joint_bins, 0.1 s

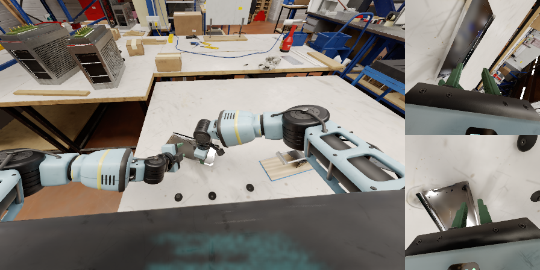R joints 89 12 -109 79 82 -67 6, 460 -38 71, 0 0 -100, -90 43 0, 24. L joints 79 35 -108 112 -1 -55 19, 483 67 129, 75 -34 -57, 62 5 78, 44. Torso joints 502. Base. Camera 111 -6 664, 65 -5 -76, -8 -100 0

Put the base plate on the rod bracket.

128 128 128 128 128 128 128 57 122 126 125 120 107 131 126 103 128 128 128 128
